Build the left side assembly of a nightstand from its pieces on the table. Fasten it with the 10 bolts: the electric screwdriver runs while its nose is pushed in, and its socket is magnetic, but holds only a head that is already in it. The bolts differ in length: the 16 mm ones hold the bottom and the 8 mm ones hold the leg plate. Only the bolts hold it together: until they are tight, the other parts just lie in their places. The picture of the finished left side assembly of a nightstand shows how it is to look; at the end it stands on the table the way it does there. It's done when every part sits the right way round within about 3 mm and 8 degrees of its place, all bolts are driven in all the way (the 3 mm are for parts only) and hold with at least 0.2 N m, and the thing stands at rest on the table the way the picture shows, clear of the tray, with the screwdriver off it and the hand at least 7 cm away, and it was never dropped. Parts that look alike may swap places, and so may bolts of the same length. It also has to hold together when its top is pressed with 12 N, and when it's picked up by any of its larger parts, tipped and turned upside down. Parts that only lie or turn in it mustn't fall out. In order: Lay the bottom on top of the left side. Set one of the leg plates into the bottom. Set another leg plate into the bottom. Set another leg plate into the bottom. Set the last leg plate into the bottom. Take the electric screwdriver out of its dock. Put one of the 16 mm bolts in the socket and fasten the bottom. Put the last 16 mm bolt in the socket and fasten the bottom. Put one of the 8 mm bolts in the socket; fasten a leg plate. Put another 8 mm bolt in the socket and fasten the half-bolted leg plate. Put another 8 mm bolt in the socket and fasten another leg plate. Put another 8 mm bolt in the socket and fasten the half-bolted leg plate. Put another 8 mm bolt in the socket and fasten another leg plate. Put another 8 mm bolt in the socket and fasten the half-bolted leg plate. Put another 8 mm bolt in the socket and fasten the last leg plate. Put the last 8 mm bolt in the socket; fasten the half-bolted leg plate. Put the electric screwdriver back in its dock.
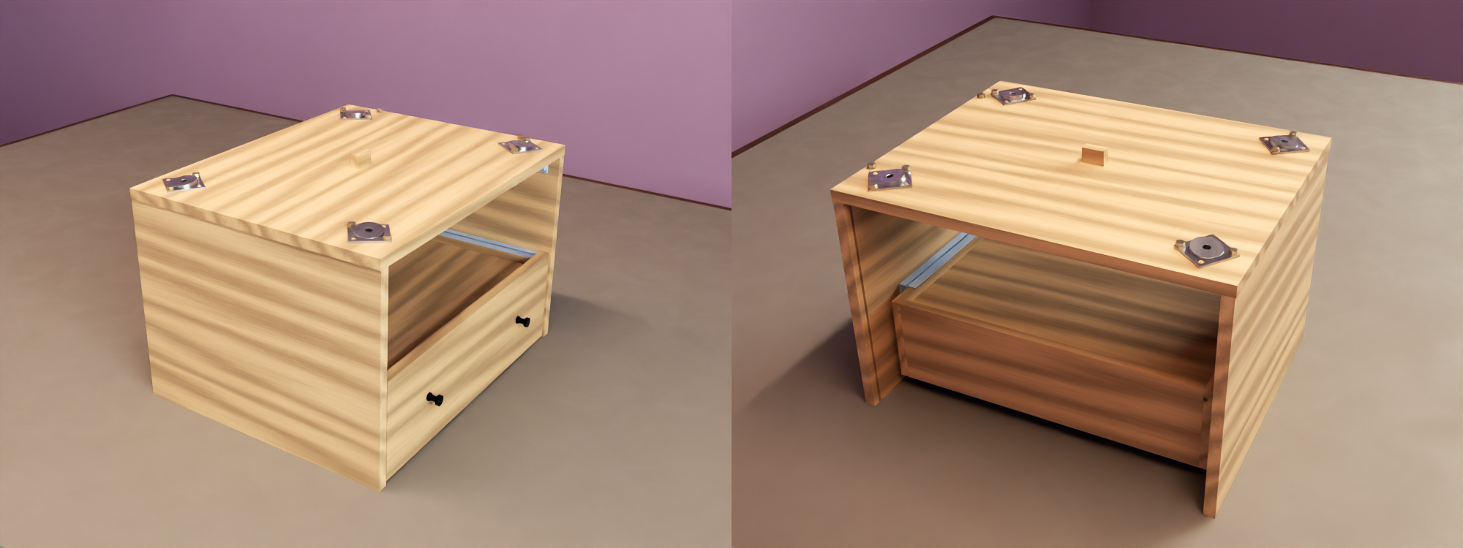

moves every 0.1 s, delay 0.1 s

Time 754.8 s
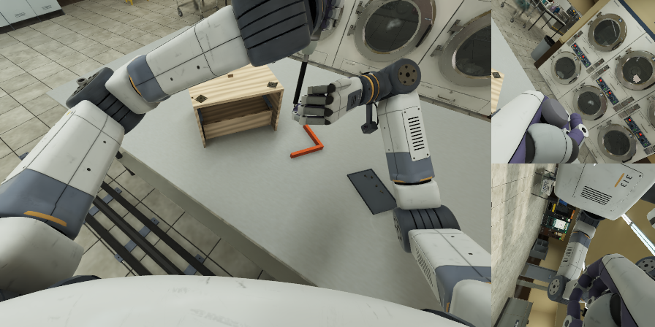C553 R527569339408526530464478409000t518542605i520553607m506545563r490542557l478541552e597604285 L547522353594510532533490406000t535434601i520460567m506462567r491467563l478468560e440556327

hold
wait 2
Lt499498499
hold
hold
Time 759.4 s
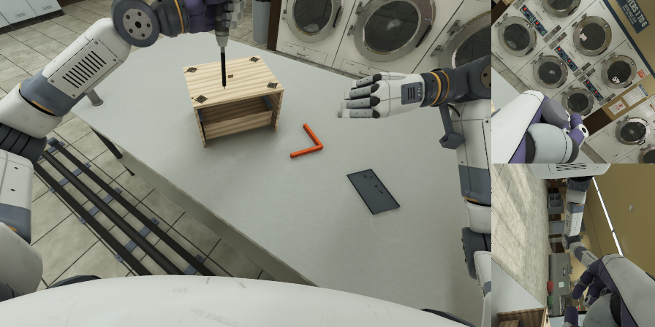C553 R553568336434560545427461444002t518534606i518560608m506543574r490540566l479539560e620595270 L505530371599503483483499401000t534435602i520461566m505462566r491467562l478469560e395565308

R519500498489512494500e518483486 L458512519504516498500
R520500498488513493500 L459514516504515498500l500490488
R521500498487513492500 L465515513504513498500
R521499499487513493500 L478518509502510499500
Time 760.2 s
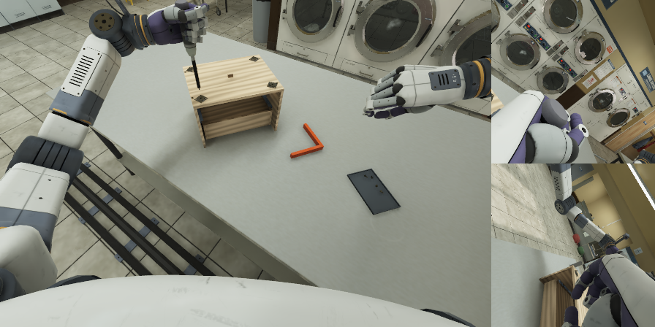C553 R570569335464585537407466487002t518534606i518560608m506543574r490540566l479539560e633581261 L482543380590500456456506411000t534435602i520461566m505462566r491467562l478468560e404580309

R521500499487513492500 Lt499498499
R521500500487513492500
R521500500487513492500 Li501493490
R521500500487513493500
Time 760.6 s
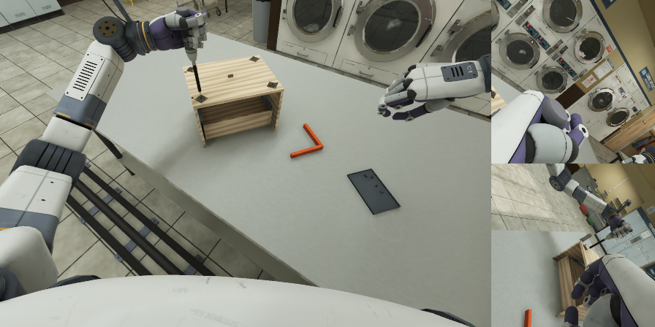C553 R580569334479594526403476511002t518534606i518560608m506543574r490540566l479539560e636574260 L482545380589500455455507411000t534435602i520460566m505462566r491467562l478468560e404581308

R522500500487513493500
R521501500487513493500
R520501500488512493500 L500500500t500498499
R515501500491509494500
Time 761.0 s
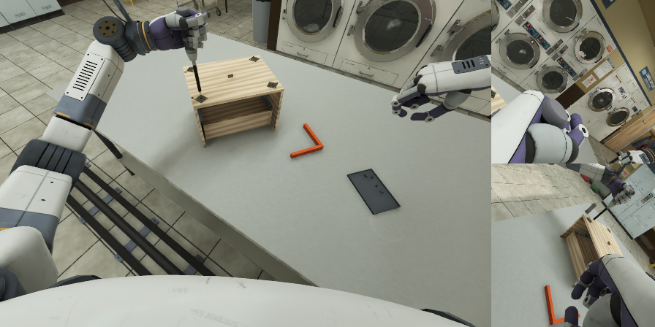C553 R588570334491599512405488530002t518534606i518560608m506543574r490540566l479539560e637569260 L482545380589500455455506411000t534435602i520460566m505462566r491467562l478468560e404581308

R510500500494506496500
R505500499497503498500 Lm501493490
R502500499499501499500
hold
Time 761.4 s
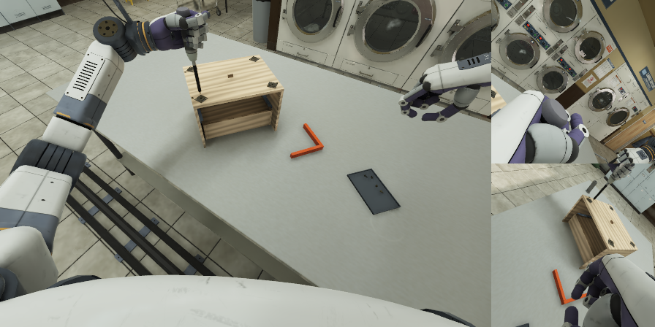C553 R594570334499600500409499542002t518534606i518560608m506543574r490540566l479539560e638567262 L482545380589500455455506411000t535435602i520460566m506462566r491467562l478468560e404581308

hold
hold
hold
Lm500492490
hold
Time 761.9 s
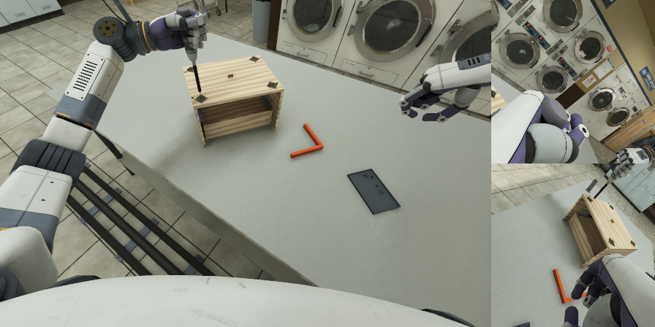C553 R594570334499600500409499542002t518534606i518560608m506543574r490540566l479539560e638567262 L482545380589500455455506411000t535435602i520460566m506462566r491467562l478468560e404581308

hold
hold
Lm499493489
hold
Lt499497498
hold
hold
hold
Lm500492490
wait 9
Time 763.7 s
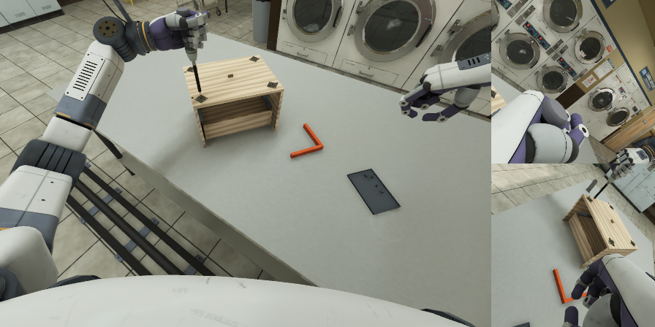C553 R594570334499600500409499542002t518534606i518560608m506543574r490540566l479539560e637567262 L482545380589500455455506411000t535435602i520460566m505462566r491467562l478468560e404581308

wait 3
Ll499490489
hold
hold
Lt499498498
hold
Lm501492490r499489492
hold
L500501499
L500503500t499498499l500490488
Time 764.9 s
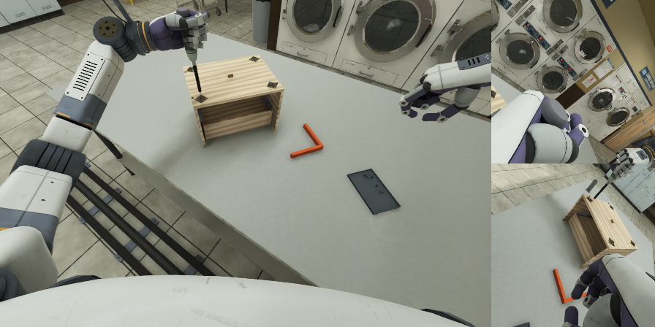C553 R594570334499600500409499542002t518534606i518560608m506543574r490540566l479539560e637567262 L482545380589500455455506411000t534435601i520460566m506462567r491467563l478468560e404581308

L500503500
L500503500m500493490
L500502499i501493491
L500503499t499498499r499490491
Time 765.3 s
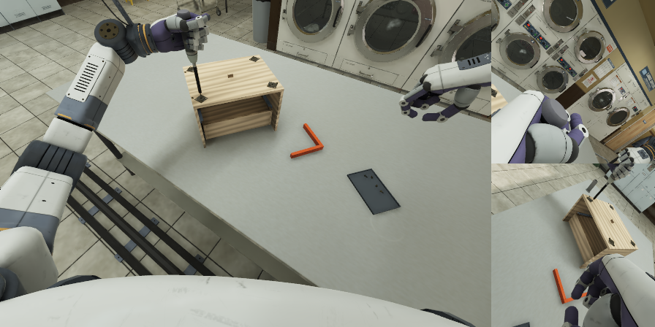C553 R594570334499600500409499542002t518534606i518560608m506543574r490540566l479539560e638567262 L482547380589500455455506411000t534435601i520460566m506462567r491467563l478468560e404582308

L500502499
L500503500m499493490
hold
hold
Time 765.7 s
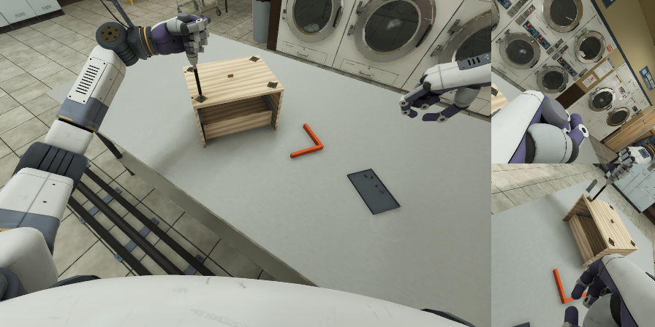C553 R594570334499600500409499542002t518534606i518560608m506543574r490540566l479539560e637567262 L482548380589500455455507411000t534435602i520460566m506462567r491467563l478468560e404582308

hold
Li501493490
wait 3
Lr498490491
L500500500l499490488
L500502500
L500505500t500498499m500493489
L500508500
L500510500
L500509501
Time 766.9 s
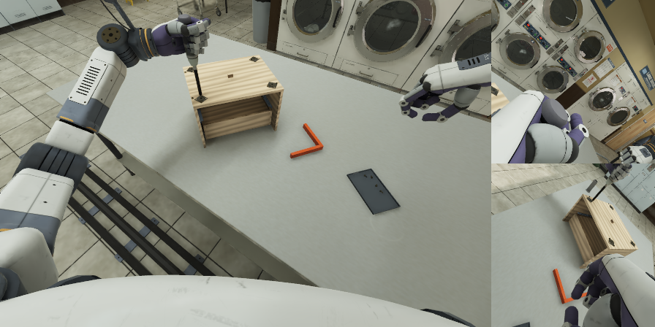C553 R594570334499600500409499542002t518534606i518560608m506543574r490540566l479539560e637567262 L482549380589501455455507411000t535435602i520460566m505462566r490467562l478468560e404583308

L500509502
hold
Lr499490492
Lm500492490l500490488
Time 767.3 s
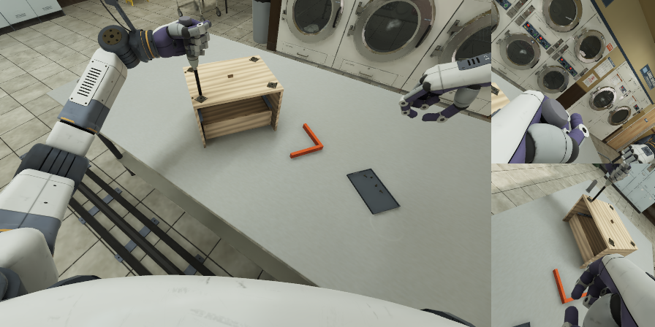C553 R594570334499600500409499542002t518534606i518560608m506543574r490540566l479539560e637567262 L482550380589502455455508411000t535435602i520460566m505462566r490467562l478468560e404583308

L499508502
R499500502
L499508502r499490491
hold
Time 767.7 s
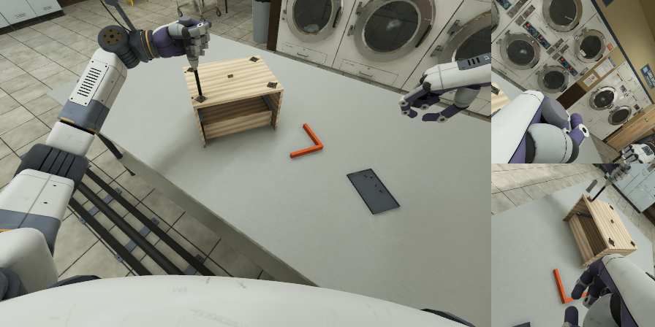C553 R594570334499600500409499542002t518534606i518560608m506543574r490540566l479539560e637567262 L482550380589502455455508411000t535435602i521460566m506462567r491467563l478468560e404583308

hold
L499508503
Lt499497499
L499508502
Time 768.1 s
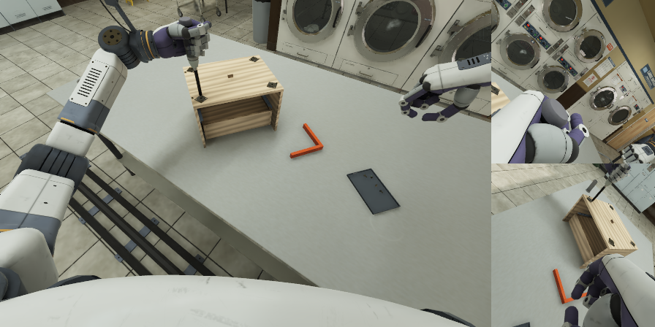C553 R594570334499600500409499542002t518534606i518560608m506543574r490540566l479539560e637567262 L482550380589502455455508411000t535435602i521460566m506462567r491467563l478468560e404583308

Li500493490
L499508502l499491488
hold
L499508503
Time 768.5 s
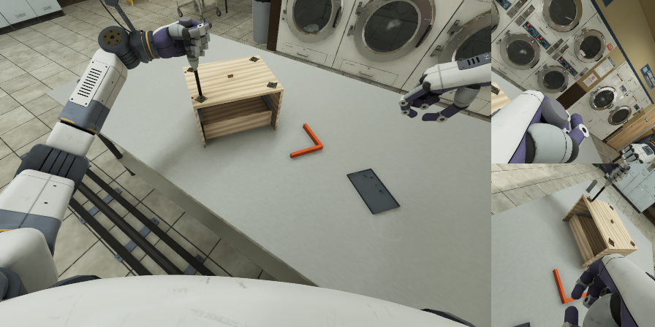C553 R594570334499600500409499542002t518534606i518560608m506543574r490540566l479539560e637567262 L482550380589502455455508411000t535435603i520460566m506462566r491467563l478468560e404583308

hold
L499508503t499497498
L499509502
hold
